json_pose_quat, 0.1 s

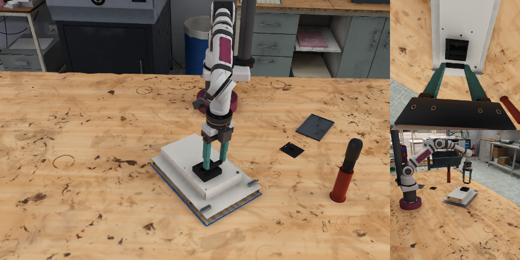R 503 -17 135, -3 -3 -100, -61 80 -1, 48. Camera 1276 -46 815, -80 -3 -60, -4 100 0
{"arm": {"position": [0.503, -0.017, 0.135], "rotation": [0.018, 0.319, -0.947, 0.011], "gripper": 0.048}}

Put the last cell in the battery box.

{"arm": {"position": [0.501, -0.018, 0.134], "gripper": 0.038}}
